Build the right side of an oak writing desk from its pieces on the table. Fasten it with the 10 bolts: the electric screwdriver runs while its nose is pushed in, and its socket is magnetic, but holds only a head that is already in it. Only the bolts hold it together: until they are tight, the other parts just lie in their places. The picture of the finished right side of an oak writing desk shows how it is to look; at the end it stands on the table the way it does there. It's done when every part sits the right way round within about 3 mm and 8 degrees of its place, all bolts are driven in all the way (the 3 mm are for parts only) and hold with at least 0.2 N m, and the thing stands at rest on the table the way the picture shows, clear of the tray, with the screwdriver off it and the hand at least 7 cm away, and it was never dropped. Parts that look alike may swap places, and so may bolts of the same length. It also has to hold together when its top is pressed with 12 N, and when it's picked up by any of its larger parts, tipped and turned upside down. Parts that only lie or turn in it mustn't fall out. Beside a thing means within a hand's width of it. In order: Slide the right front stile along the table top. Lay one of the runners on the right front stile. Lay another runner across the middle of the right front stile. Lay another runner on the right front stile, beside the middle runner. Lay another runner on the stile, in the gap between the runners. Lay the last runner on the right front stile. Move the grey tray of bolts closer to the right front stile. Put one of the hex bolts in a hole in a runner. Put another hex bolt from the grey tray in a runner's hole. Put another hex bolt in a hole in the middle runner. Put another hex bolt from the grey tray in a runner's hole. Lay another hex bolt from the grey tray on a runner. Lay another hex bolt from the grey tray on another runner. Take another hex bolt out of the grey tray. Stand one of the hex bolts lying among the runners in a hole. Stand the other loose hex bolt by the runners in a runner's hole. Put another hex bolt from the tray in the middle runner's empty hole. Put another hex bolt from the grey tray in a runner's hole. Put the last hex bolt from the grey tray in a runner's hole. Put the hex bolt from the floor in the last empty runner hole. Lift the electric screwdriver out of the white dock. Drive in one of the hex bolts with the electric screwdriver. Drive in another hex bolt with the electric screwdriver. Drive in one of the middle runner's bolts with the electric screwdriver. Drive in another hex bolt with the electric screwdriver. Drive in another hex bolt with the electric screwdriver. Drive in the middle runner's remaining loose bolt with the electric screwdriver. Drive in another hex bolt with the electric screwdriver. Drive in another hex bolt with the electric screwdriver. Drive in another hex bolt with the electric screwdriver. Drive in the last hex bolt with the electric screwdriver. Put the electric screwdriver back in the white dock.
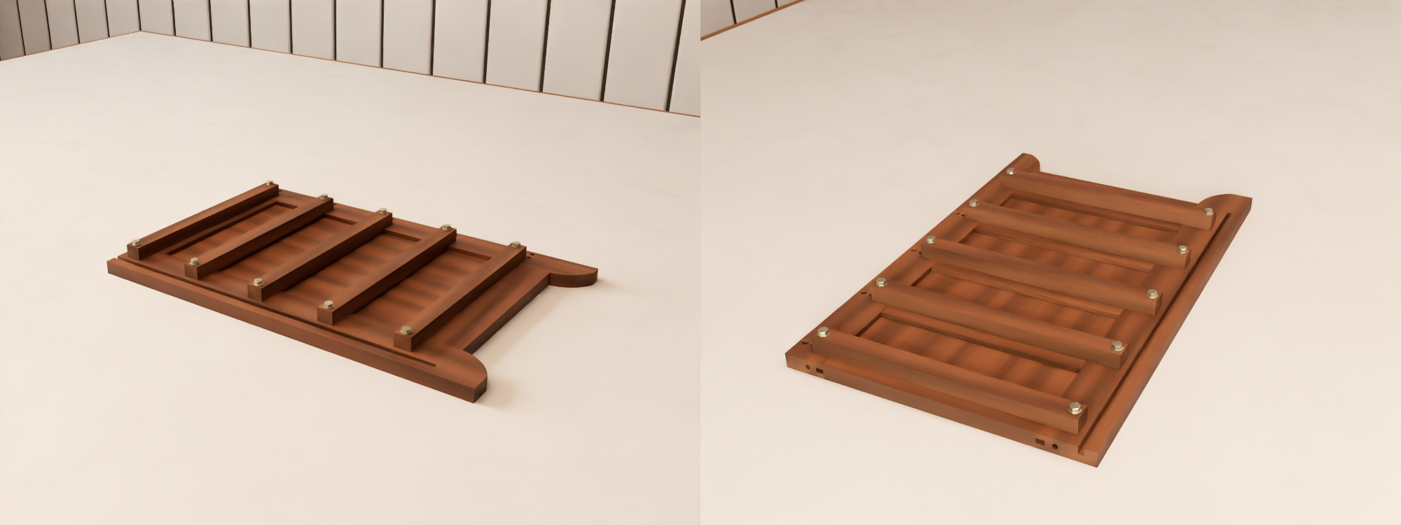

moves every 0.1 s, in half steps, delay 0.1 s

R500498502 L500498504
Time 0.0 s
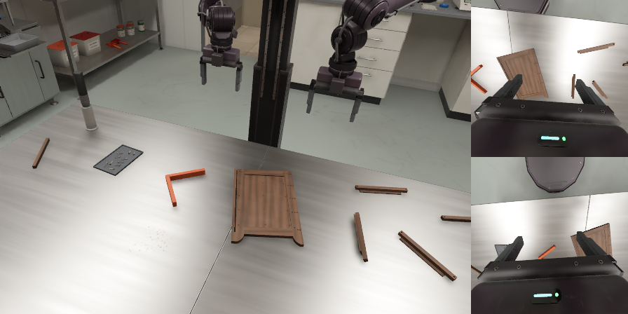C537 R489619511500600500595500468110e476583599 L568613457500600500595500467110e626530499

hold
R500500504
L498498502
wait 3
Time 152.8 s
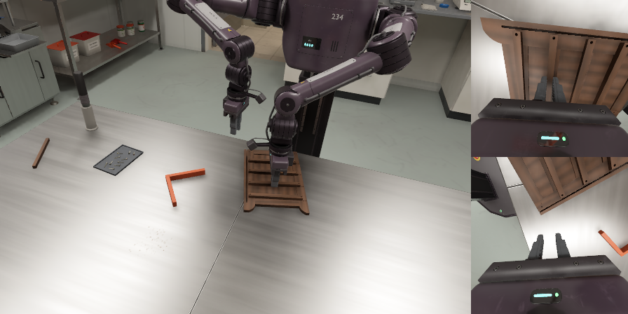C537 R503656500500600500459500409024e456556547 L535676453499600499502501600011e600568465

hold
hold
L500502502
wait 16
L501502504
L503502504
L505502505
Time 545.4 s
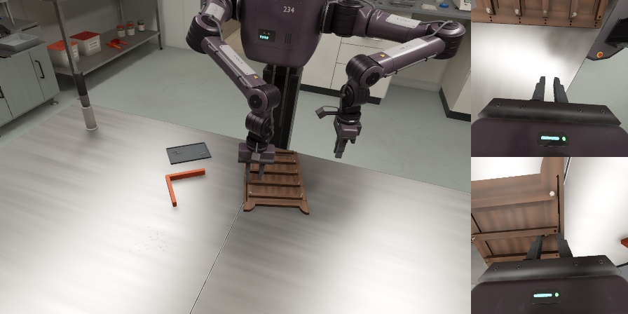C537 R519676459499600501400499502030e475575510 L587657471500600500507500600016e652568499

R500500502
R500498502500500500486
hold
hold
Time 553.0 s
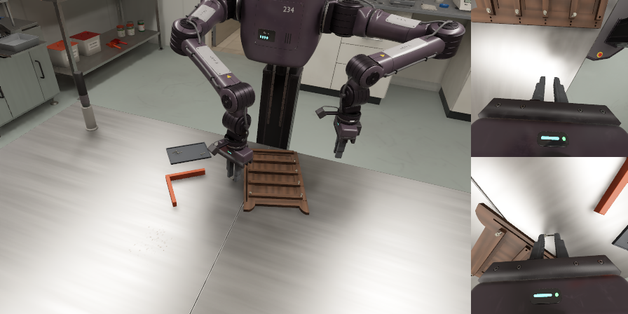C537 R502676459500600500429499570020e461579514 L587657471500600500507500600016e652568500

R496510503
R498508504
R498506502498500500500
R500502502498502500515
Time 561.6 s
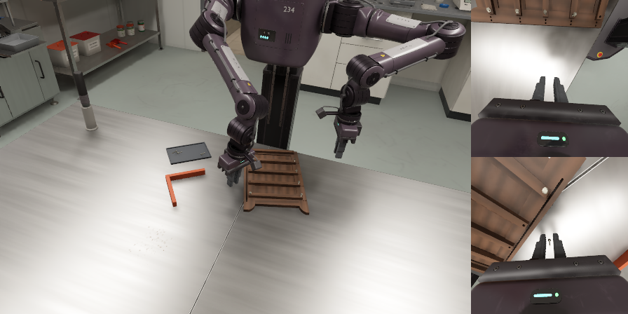C537 R502679456492599508425499434014e478573509 L587657471500600500507500600016e652569500

R498500504500500500486
hold
hold
hold
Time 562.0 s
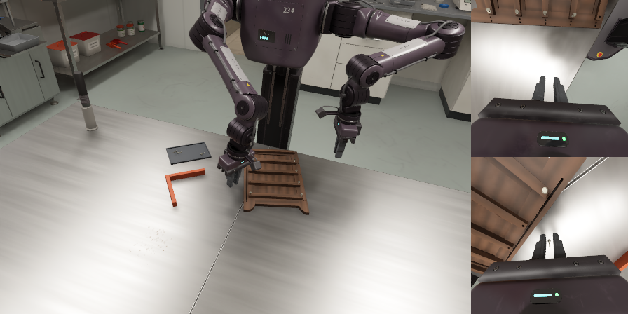C537 R502679456492599508425499434013e479573509 L587657471500600500507500600016e652568499

hold
hold
hold
hold
hold
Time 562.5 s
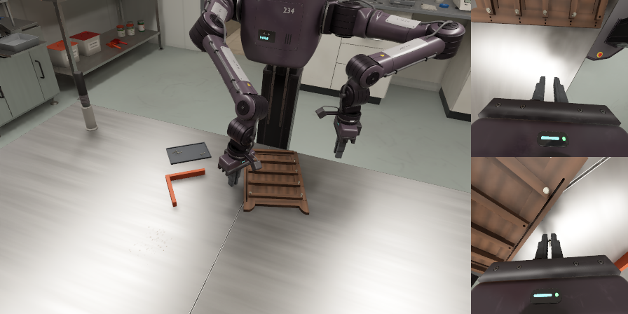C537 R502679456492599509425500434006e479573509 L587657471500600500507500600016e652568499

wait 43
R498498502
R498492502
R498484504498500498500
R497474506497498494500
R497470508494496485500
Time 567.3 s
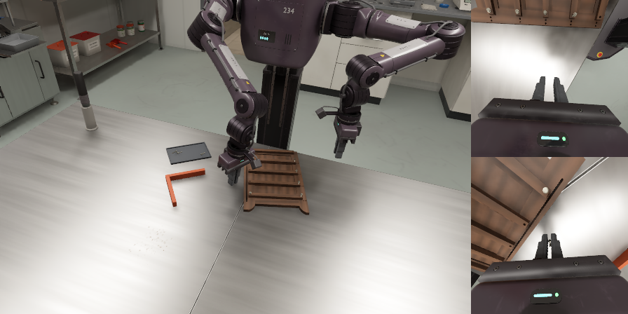C537 R502677456493599508425500434006e477572509 L587657471500600500507500600016e652568499

R497470508489492474500
R497474508482488466500
R497480510477486455500
R497482510474484448500
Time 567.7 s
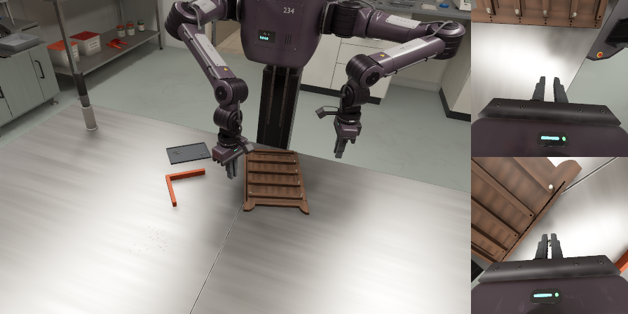C537 R501671457513599498431508428006e459567514 L587657471500600500507500600016e652568500

R495482509470482448500
R495482509468482448500
R495480509466484447500
R495478511464486449500
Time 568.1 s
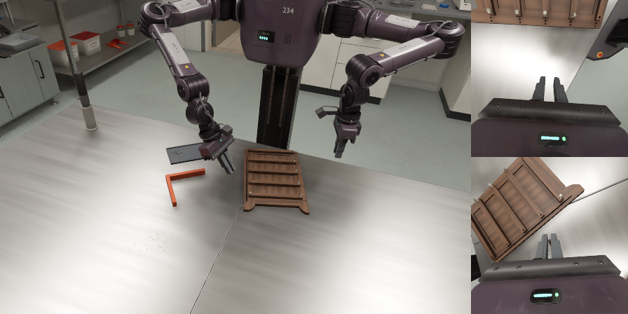C537 R501667459551584481446515417006e435572530 L587657471500600500507500600016e652568500

R492478513462488451500
R490480513462488453500
R488484513463490455500
R489490511468492464500
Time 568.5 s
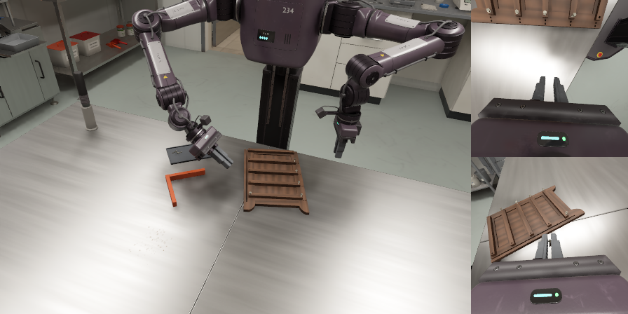C537 R499663461579553468458508410006e424582545 L587657471500600500507500600016e652568500

R493496509477496473500
R495502507486498482500
R498506504493498491500
R500504502497498496500
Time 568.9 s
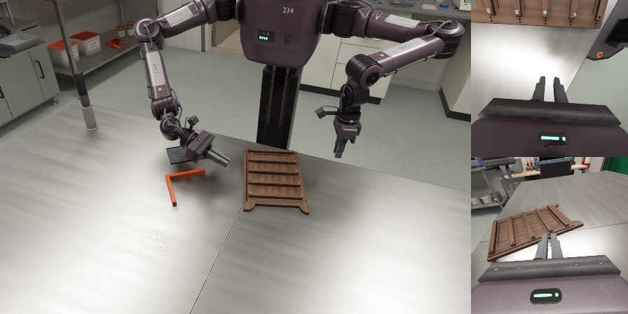C537 R498663462588532464462501408006e424592551 L587657471500600500507500600016e652568500

hold
R500500502
hold
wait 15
R504498500
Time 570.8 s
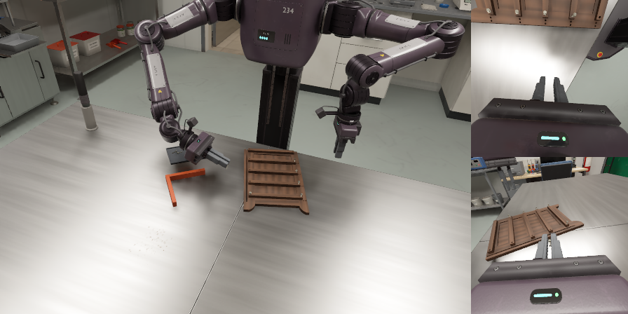C537 R498663462588531464462501407006e424592551 L587657471500600500507500600016e652568500

R512500498
R525502493
R538506487
R547508482
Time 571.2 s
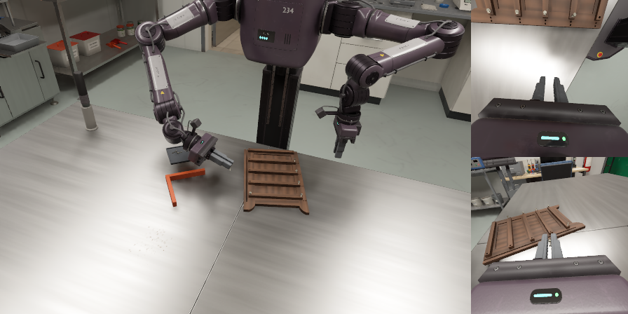C537 R502664461588531464462501407006e425593549 L587657471500600500507500600016e652568500

R549508480
R549506480
R546506484
R536508488
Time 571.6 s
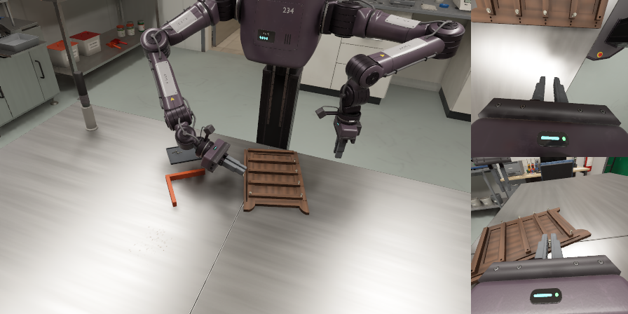C537 R512666456588531464462501407006e430597543 L587657471500600500507500600016e652568500

R521510493
R508508497
R502506500
R500506502
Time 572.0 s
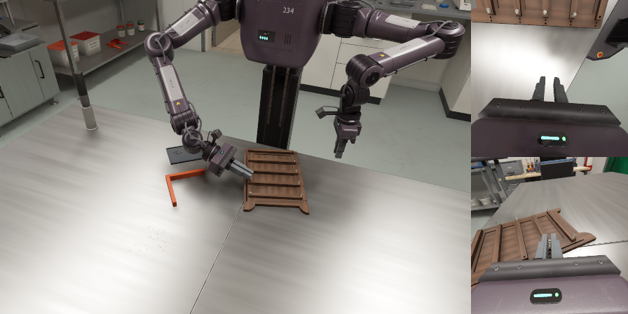C537 R517668454588531464462501407006e434599540 L587657471500600500507500600016e652568500

R500506502
R500504502
R498502504
hold
